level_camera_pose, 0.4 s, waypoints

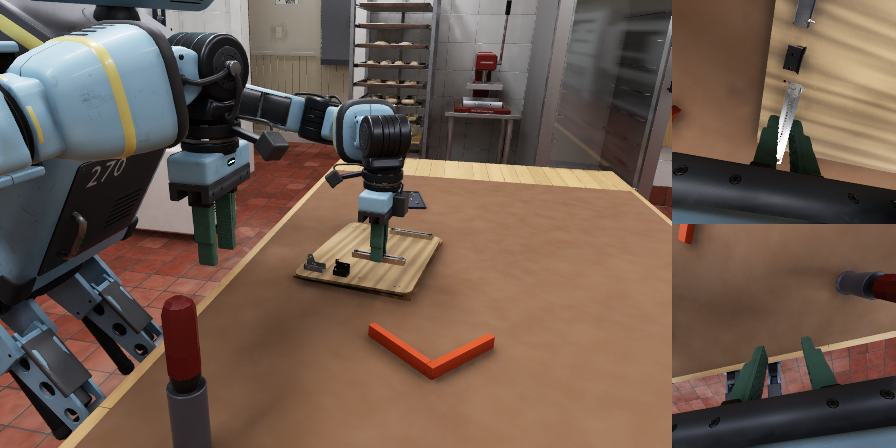R -139 238 560, 0 100 0, -23 0 -97, 40. L 82 356 822, 0 100 0, 36 0 93, 13. Base. Camera 426, 1 35 94, 100 -2 0
R465560390500600500477500403040 L520589455500600500536500593013 B500500500

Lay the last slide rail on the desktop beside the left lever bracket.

L521596453501600500538500593010
